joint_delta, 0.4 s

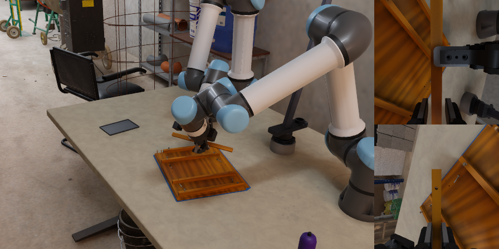R joints 30 6 146 198 90 -90, 398 -69 899, 61 35 -71, -61 -35 -71, 10. L joints 21 20 101 89 56 -49, 392 3 898, -61 -36 -70, -61 -35 71, 23. Camera 1157 989 1547, -51 -75 -43, -83 55 4

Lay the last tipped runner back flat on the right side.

R500500500500500500491 L499499498496500498513
